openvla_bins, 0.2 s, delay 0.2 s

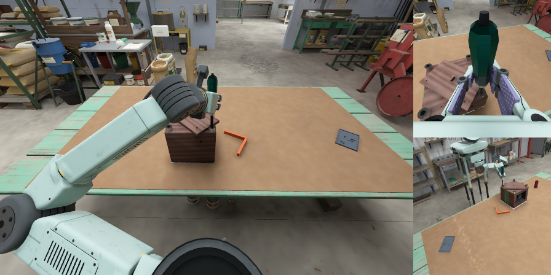R 19 -122 523, 31 -21 93, 94 23 -27, 28. Base. Head 0 43. Camera 582, 0 -73 -68

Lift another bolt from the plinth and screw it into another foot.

128 128 128 128 128 128 0 128 128 128 128 128
